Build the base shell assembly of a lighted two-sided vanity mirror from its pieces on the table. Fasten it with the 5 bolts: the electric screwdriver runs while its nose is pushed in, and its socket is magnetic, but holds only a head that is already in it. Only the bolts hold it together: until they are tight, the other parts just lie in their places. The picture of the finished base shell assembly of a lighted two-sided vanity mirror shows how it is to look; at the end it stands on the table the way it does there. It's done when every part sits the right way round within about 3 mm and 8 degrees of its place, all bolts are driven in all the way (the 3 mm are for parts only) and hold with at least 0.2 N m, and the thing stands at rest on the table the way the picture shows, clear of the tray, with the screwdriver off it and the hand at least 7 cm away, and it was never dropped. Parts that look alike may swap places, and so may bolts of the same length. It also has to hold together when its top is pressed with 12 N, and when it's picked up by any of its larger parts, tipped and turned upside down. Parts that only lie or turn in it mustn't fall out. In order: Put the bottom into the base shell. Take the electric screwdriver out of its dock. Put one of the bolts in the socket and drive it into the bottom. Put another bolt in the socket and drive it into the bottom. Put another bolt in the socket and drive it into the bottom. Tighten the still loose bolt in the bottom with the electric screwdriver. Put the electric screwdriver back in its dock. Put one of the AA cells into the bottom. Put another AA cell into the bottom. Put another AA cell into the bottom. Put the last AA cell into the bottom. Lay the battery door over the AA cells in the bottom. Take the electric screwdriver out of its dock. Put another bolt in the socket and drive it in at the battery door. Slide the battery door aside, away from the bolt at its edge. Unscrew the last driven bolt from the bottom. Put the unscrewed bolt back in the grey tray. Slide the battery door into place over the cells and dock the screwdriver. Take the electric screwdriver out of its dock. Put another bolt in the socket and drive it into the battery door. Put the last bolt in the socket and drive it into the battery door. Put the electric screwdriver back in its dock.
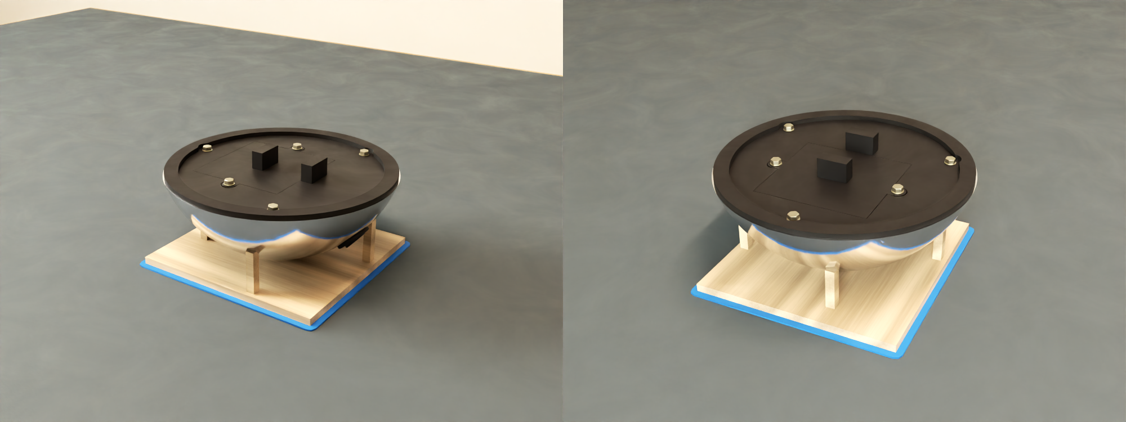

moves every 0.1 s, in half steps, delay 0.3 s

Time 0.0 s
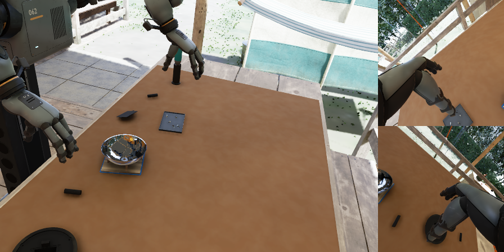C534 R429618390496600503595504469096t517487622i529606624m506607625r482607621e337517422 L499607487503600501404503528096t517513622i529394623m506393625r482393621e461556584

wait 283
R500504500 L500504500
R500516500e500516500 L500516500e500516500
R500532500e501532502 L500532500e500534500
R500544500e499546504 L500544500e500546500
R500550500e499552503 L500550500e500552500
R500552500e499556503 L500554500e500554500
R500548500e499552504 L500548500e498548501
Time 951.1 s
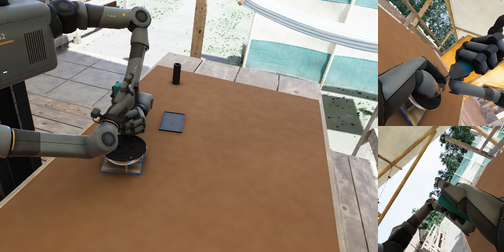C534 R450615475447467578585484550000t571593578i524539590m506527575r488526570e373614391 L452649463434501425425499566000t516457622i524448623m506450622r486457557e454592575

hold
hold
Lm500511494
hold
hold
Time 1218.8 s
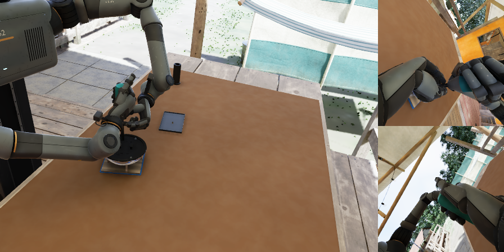C534 R451615473446463576584483551000t571593578i524539590m506527575r488525569e372617394 L456645464428503430437456563002t516468623i524444623m506455564r486457556e456572566

Li501496501m500501507r500502506
Li500495501m500502507r500503507
Li500496501m500500506r500501506
Lm500500504r500500504
Lr500500503
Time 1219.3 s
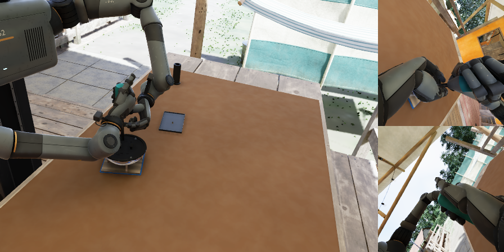C534 R451615473446463576584483551000t571593578i524539590m506527575r488525569e372617394 L456645464428503430437456563006t517471623i525440624m506456569r487459561e457572566

Lm500500502
Li500499500
hold
hold
hold
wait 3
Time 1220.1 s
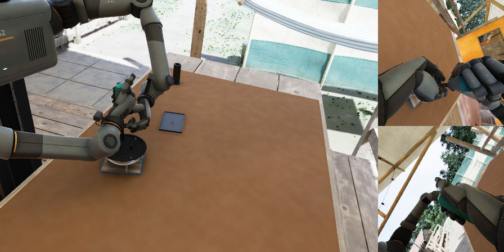C534 R451615473446463576584483551000t571593578i524539590m506527575r488525569e372617394 L456645464428503430437456563008t517471623i525436624m506456575r487460567e456572566

hold
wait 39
Lt500501500
L503500503
L506500506i500499500
L510500509t500501500
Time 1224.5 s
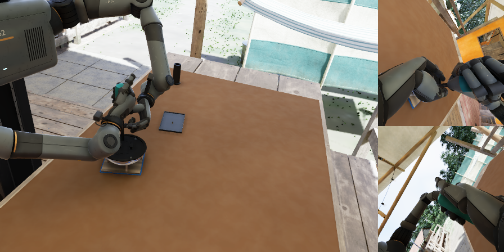C534 R451615473446463576584483551000t571593578i524539590m506527575r488525569e372617394 L456645464428503430437456563008t517471623i525436624m506456575r487460567e456572566

L510500509t500502500i500498500
L515500514
L524500519t500502500i500498500
L528502524
L528502526t500501500
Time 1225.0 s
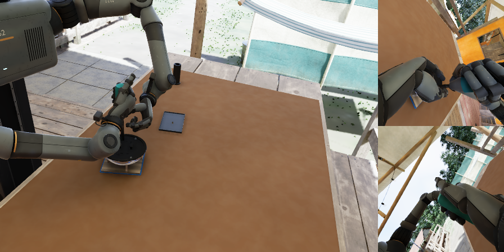C534 R451615473446463576584483551000t571593578i524539590m506527575r488525569e372617394 L458645466428503430437456563011t516473623i525434624m506456575r487460567e456572566

L522502520496504499500
L519502510492510496500t500502500i500498500
L515504501487514494500
L518504496484518491500
L518506491481522490500
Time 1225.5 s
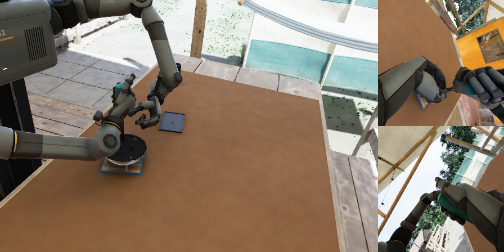C534 R451615473446463576584483551000t571593578i524539590m506527575r488525569e372617394 L465645472427502432438457566013t516474623i525433625m506456575r487460567e456573567

L521508486479526488500
L520508484479526488500
L515508484480524490500
L512508485480522490500e505542437
L508506487481522490500
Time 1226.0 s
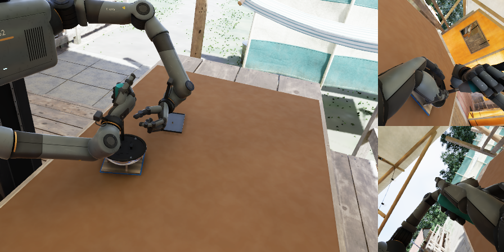C534 R451615473446463576584483551000t571593578i524539590m506527575r488525569e372617394 L470647471415500448450475583016t516476623i526431625m506456575r487460567e459582559

L506504487485518493500
L501504491487514494500e496526453
L497504492490512495500
L497500492492510496500
L497502497495506498500
